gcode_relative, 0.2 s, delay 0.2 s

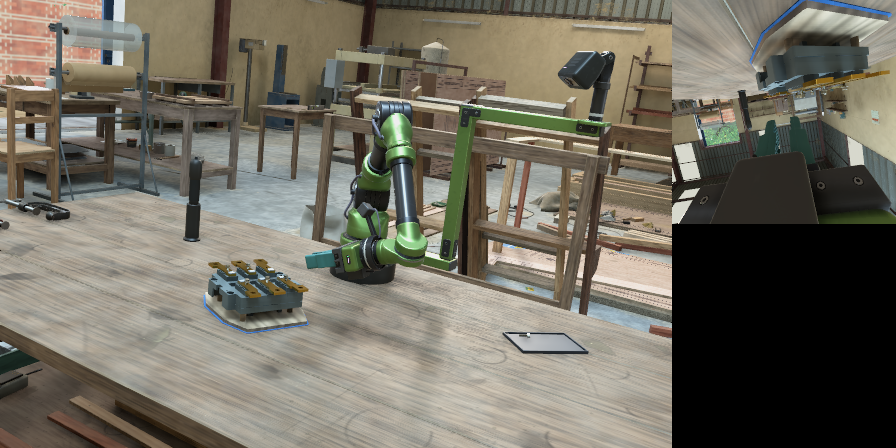R 348 80 126, 5 -94 -33, 100 6 -1, 18. Camera 1481 820 532, -83 -51 -23, -54 83 10

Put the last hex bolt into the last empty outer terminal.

G91 G1 X-13.5 Y18.2 Z-1.1 A3.2 B-0.2 C-7.4 S17.7
